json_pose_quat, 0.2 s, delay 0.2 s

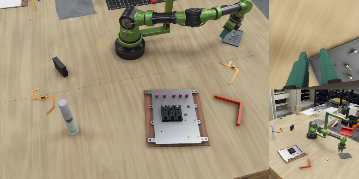R 52 540 44, -19 -14 -97, -62 79 0, 23. Camera 1047 -240 1033, -59 15 -79, 24 97 0
{"arm": {"position": [0.052, 0.540, 0.044], "rotation": [0.112, 0.323, -0.939, 0.037], "gripper": 0.023}}

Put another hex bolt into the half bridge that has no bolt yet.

{"arm": {"position": [0.054, 0.517, 0.051], "rotation": [0.293, 0.084, -0.952, 0.023]}}
